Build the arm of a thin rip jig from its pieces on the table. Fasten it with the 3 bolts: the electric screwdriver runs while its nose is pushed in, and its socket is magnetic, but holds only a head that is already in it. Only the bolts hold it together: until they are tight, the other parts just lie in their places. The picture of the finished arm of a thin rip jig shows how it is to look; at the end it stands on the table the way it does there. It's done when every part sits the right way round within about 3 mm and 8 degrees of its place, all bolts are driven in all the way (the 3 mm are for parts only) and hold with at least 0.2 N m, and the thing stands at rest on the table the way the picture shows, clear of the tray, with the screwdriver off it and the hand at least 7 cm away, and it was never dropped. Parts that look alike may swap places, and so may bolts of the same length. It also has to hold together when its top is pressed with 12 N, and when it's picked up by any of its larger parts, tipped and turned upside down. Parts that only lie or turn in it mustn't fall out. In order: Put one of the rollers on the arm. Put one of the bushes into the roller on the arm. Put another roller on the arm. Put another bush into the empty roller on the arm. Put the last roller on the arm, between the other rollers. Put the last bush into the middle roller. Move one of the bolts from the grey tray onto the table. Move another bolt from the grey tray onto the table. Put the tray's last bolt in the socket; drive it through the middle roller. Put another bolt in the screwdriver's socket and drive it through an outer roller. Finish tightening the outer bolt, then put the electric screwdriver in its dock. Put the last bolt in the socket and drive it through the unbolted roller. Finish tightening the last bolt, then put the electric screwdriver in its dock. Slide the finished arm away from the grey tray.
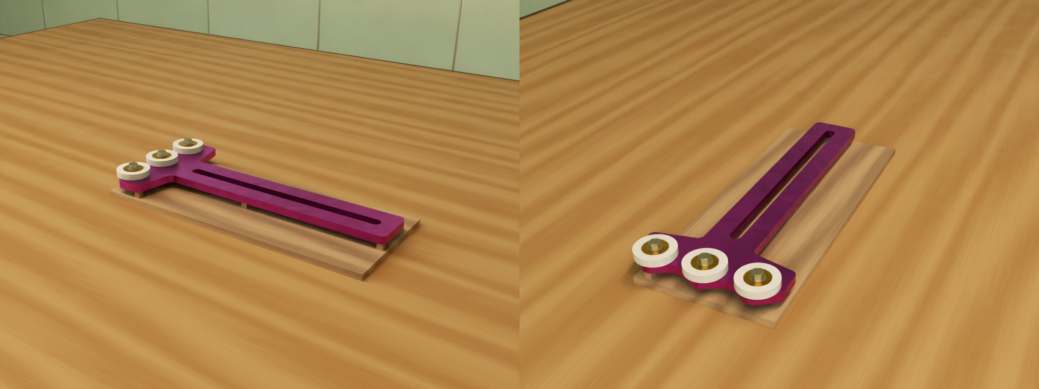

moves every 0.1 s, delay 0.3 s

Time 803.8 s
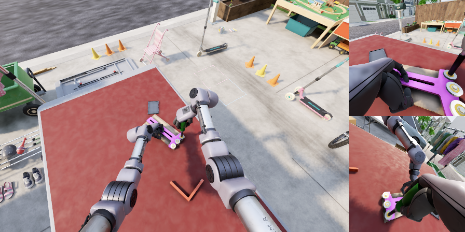C558 R513673343500600496401499488020t515532624i522567625m505567625r488543556l472540551e540615273 L482711348549586488491492401005t516468608i522439610m505456574r489460566l473462559e457634256 E500558

hold
hold
hold
hold
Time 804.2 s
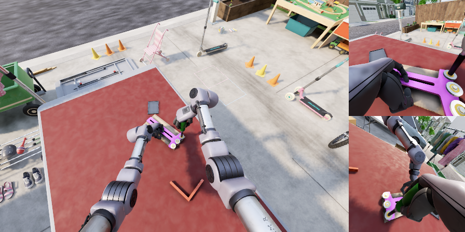C558 R513673343500600496401499488020t515532624i522567625m505567625r488543556l472540551e540615273 L482711348549586488491492401005t516468608i522439610m505456574r489460566l473462559e457634256 E500558

hold
R501503499
R501506499
R501507499
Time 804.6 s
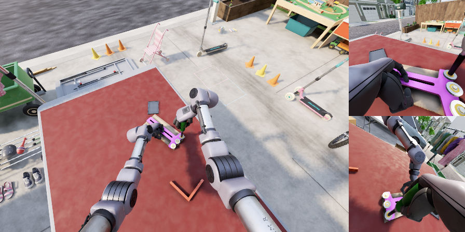C558 R513673343500600496401499488020t515532624i522567625m505567625r488543556l472540551e540615273 L482711348549586488491492401005t516468608i522439610m505456574r489460566l473462559e457634256 E500558

hold
Rt508529487i499486496
Rt513530487m500482492
Rt510530487
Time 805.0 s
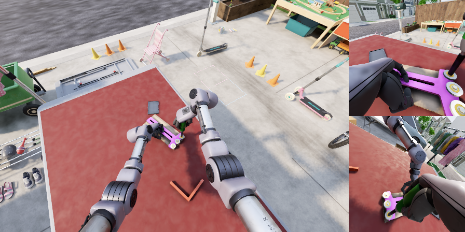C558 R513674343500600496401499487019t510532623i522565625m505568625r488543556l472540551e540615273 L482711348549586488491492401005t516468608i522439610m505456574r489460566l473462559e457634256 E500558

Rt506529487 L500504498
Ri499484495m500483493
hold
Rt503529488
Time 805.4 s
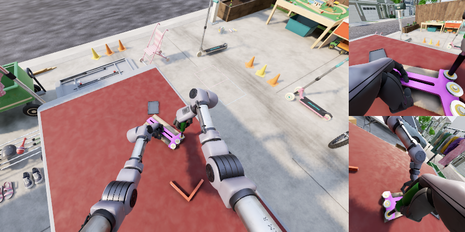C557 R513674344500600496401499487020t517532624i522567625m505567625r488543556l472540551e540615273 L482711348549586488491492401005t516468608i522440610m505456574r489460566l473462559e457634256 E500558

R501502498
R500500498
R500500498
R501500498
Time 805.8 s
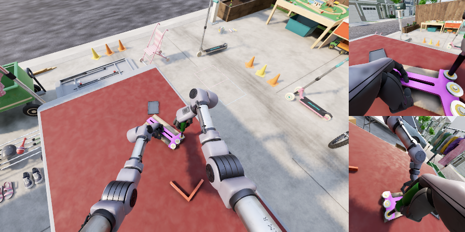C557 R513674344500600496401499488020t516532624i522567625m505567625r488543556l472540551e540615273 L482711349550586488491492401005t516468608i522440610m505456574r489460566l473462559e457634256 E500558

R501501498
Rt503529487
hold
Li501493503
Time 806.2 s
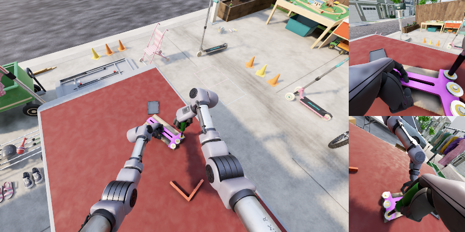C558 R513673343500600496401499488020t516532624i522567625m505567625r488543556l472540551e539615273 L482711349550586488491492401005t516468608i522440610m505456574r489460566l473462559e457634257 E500558

hold
hold
hold
hold
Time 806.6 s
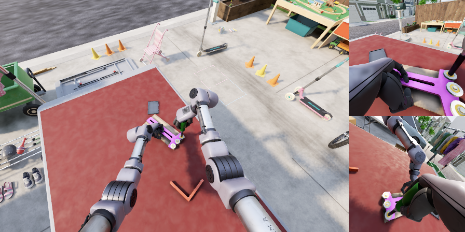C558 R513673343500600496401499488020t516532624i522567625m505567625r488543556l472540551e540615273 L482711349550586488491492401005t516468608i522440609m505456574r489460566l473462559e457634257 E500558

hold
hold
hold
Li501493504
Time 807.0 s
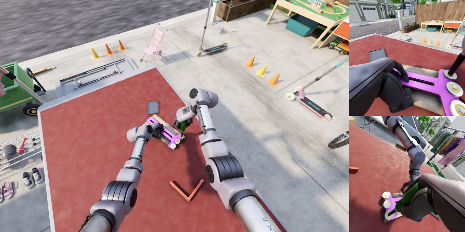C558 R513673343500600496401499488020t516532624i522567625m505567625r488543556l472540551e540615273 L482711348550586488491492401005t516468608i522439609m505456574r489460566l473462559e457634257 E500558

hold
hold
hold
hold
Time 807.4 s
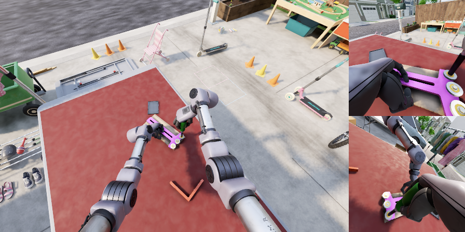C558 R513673343500600496401499488020t516532624i522567625m505567625r488543556l472540551e540615273 L482711348550586488491492401005t516468608i522439609m505456574r489460566l473462559e457634257 E500558

hold
hold
hold
hold
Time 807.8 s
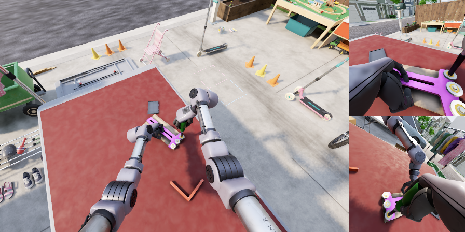C558 R513673343500600496401499488020t516532624i522567625m505567625r488543556l472540551e540615273 L482711348550586488491492401005t516468608i522439609m505456574r489460566l473462559e457634257 E500558

hold
hold
hold
hold
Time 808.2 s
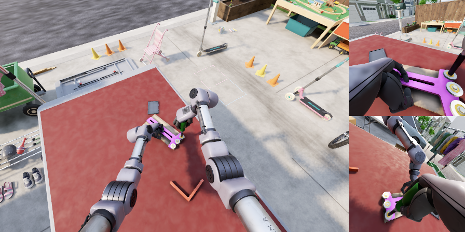C558 R513673343500600496401499488020t516532624i522567625m505567625r488543556l472540551e540615273 L482711348550586488491492401005t516468608i522439609m505456574r489460566l473462559e457634257 E500558

Li501493505
hold
hold
hold
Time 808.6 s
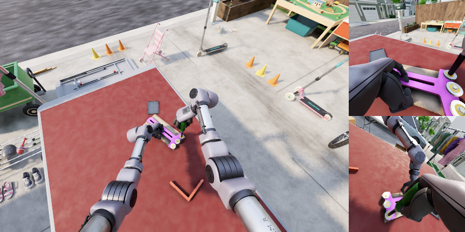C558 R513673343500600496401499488020t516532624i522567625m505567625r488543556l472540551e540615273 L482711348550586488491492401005t516468608i522439609m505456574r489460566l473462559e457634257 E500558

hold
hold
Rt503529487
hold
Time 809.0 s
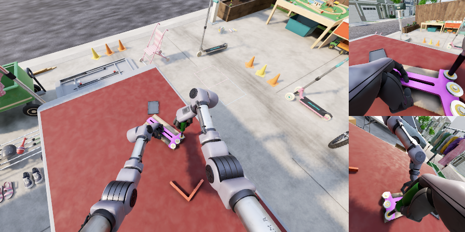C558 R513673343500600496401499488020t516532624i522567625m505567625r488543556l472540551e540615273 L482711349550586488491492401005t516468608i522440610m505456574r489460566l473462559e457634257 E500558

hold
Li501492504
hold
hold
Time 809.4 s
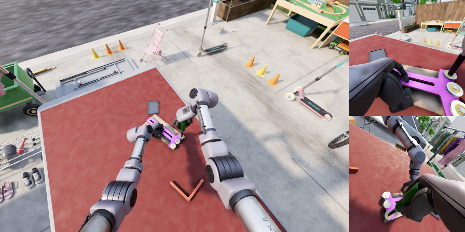C558 R513673343500600496401499488020t515532624i522567625m505567625r488543556l472540551e540615273 L482711349550586488491492401005t516468608i522440610m505456574r489460566l473462559e457634257 E500558

hold
hold
hold
hold
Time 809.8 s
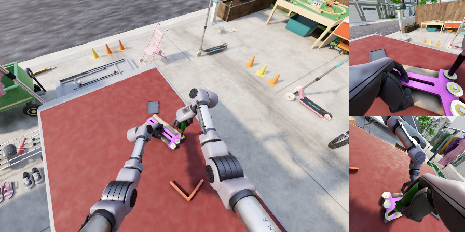C558 R513673343500600496401499488020t515532624i522567625m505567625r488543556l472540551e540615273 L482711349550586488491492401005t516468608i522440610m505456574r489460566l473462559e457634257 E500558

hold
hold
Li501492503
hold
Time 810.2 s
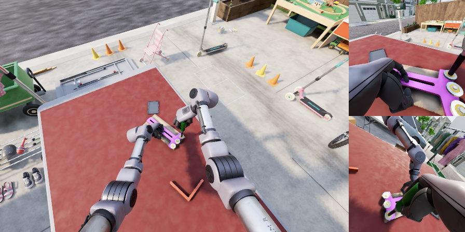C558 R513673343500600496401499488020t515532624i522567625m505567625r488543556l472540551e540615273 L482711349550586488491492401005t516468608i522440610m505456574r489460566l473462559e457634257 E500558

hold
Rm500483492
hold
hold
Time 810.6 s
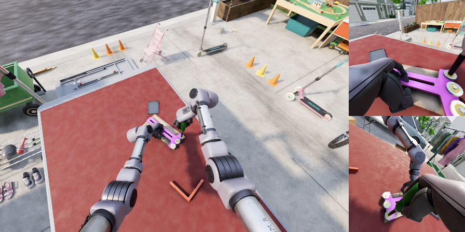C558 R513673343500600496401499488020t515532624i522567625m505567625r488543556l472540551e540615273 L482711348550586488491492401005t516468608i522439609m505456574r489460566l473462559e457634257 E500558

hold
hold
Li501494504
R501499499
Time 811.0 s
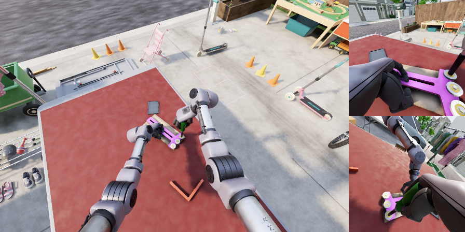C558 R513673343500600496401499488020t515532624i522567625m505567625r488543556l472540551e540615273 L482711348550586488491492401005t516468608i522439609m505456574r489460566l473462559e457634256 E500558

Rt503525490i499487496m500485493
R500499500t502518494i500491498m500488495
Rt502514496i500494499m500490497
Rt502511497i500495499m500491497
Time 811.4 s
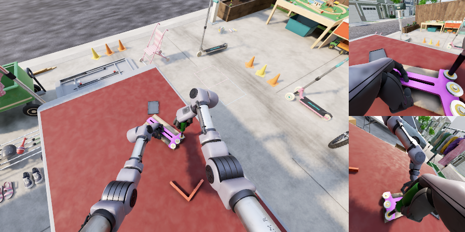C558 R513673343500600496401499488019t515533623i522566625m505567625r488543556l472540551e540616273 L482711349550586488491492401005t516468608i522439609m505456574r489460566l473462559e457634257 E500558

R500499500t502509497i500496499m500493497 L500505498
R500497500t502507498i500497499m500494497 Li500495504
R500495500t501506499m500495498
R500492501t501508498m500494498
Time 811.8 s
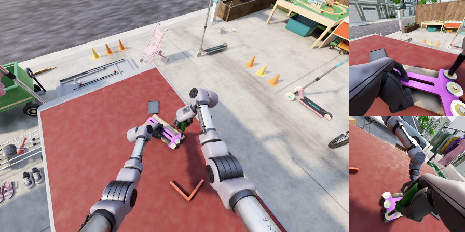C558 R514673343500600496401499488020t515532624i522566625m505567625r488543556l472540551e540615273 L482711349550586488491492401005t516468608i522439609m505456574r489460566l473462559e457634257 E500558

R500490501t501511497i500496499
R500488500t501511497i500496499 L500504497
R500487500 L500501497
R500488500 L501497497
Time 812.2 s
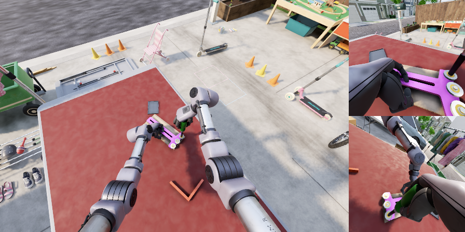C558 R514671343500600496401500488022t515530624i522567625m505566625r488543556l472540551e539616273 L482711349550586489491492401005t516468608i522439610m505456574r489460566l473462559e457634257 E500558

R500490500t502515495i500493498m500492497r500500501l500500501 L501492498
R500491500t503525491i499488497m500487495 L501487500i500498501
R500493500t504531486i499484495m500484493 L500486501i500504498
Rt503531487 L500492501i500505497
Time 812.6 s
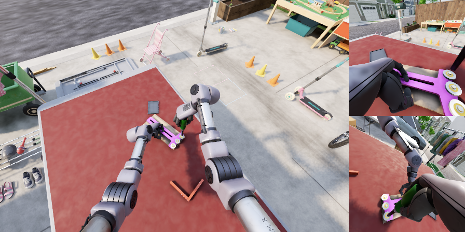C558 R514666343500600496401500488022t515530624i522568625m505566625r488543556l472540551e539616272 L482710348549586488491491401007t516468608i522435613m505456574r489460566l473462559e457635256 E500558

Rr500500499 Li500504497
Rm500483492l500500499 Li500502498
R500498501i499484495 L500500500
hold
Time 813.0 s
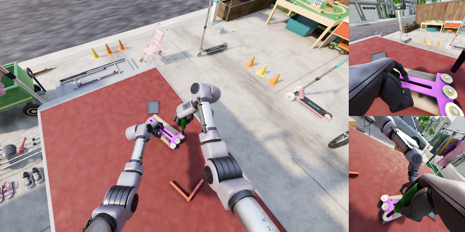C558 R514664343500600496401500488020t515532624i522567625m505567625r488543557l472540552e539616272 L482705348549586488491491401006t516468608i522438611m505456574r489460566l473462559e458636253 E500558

hold
R500500500
hold
Rt505530487
hold
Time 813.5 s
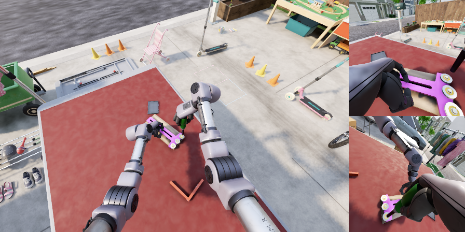C558 R514664343500600496401500488020t514532624i522567625m505567625r488543556l472540551e539616272 L482705348549586488491491401005t516468608i522439610m505456574r489460566l473462559e458637253 E500558

hold
hold
hold
hold
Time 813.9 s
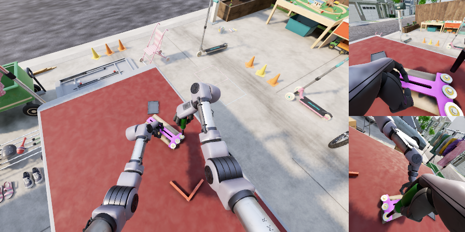C558 R514664343500600496401500488020t515532624i522567625m505567625r488543556l472540551e539616272 L482705348549586488491491401005t516468608i522439610m505456574r489460566l473462559e458637253 E500558

hold
hold
hold
hold
hold
hold
hold
Rm500484493
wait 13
Rt503529488
hold
hold
hold
Rt504529488i499485496
hold
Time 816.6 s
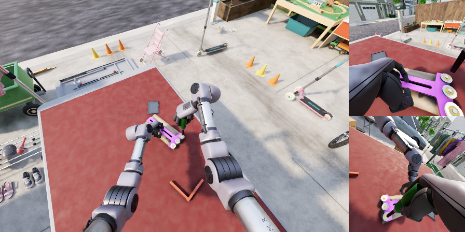C558 R514664343500600496401500488020t515532624i522567625m505567625r488543556l472540551e539616272 L482705348549586488491491401005t516468608i522439610m505456574r489460566l473462559e458637253 E500558

hold
Rt504528488
hold
Rt504527489i499486496m500485493
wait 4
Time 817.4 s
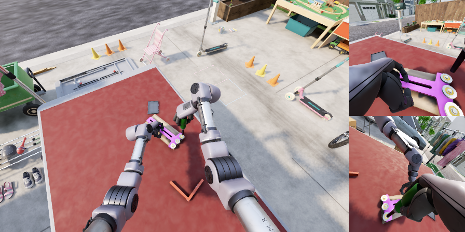C558 R514664343500600496401500488020t515532624i522567626m505567625r488543556l472540551e539616272 L482705348549586488491491401005t516468608i522439610m505456574r489460566l473462559e458637253 E500558

hold
hold
Rm500485494
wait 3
Rt504526490
hold
hold
Rm500486494
Rt503526490
